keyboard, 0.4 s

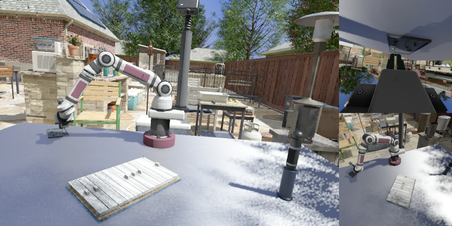R -550 351 1086, -44 57 69, -83 4 -56, 6. Camera 396, 2 21 98, 100 -7 0

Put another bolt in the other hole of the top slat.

> d71 r23 s46 k7 q7 l11 x6
